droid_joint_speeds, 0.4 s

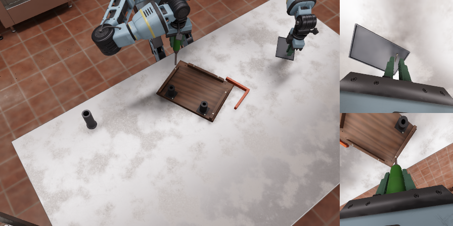R joints 109 55 -65 133 -81 106 -82, 364 -225 978, -4 0 -100, -33 -95 1, 33. L joints 106 41 -90 69 -96 79 82, 610 334 791, 0 0 -100, 81 -59 0, 13. Torso joints 388. Base. Camera 1085 -767 1961, -39 28 -88, 57 82 1

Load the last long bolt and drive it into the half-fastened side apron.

[0.00, 0.00, 0.00, 0.00, 0.00, 0.00, 0.00, 1.00, -0.06, -0.03, -0.01, -0.06, -0.02, -0.07, -0.03, 0.88, 0.000, 0.000, 0.000, 0.000]
